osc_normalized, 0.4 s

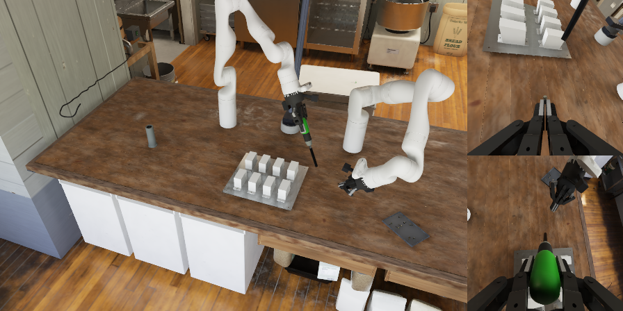R 361 133 282, 25 43 -87, 97 -8 24, 34. L 464 339 104, -35 -60 -73, -94 18 30, 1. Camera 1689 368 1190, -72 -30 -62, -36 93 -3

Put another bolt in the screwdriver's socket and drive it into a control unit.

[0.000, 0.000, 0.000, 0.000, 0.000, 0.000, 0.43, -0.114, -0.316, 0.041, -0.321, -0.310, -0.407, 1.00]
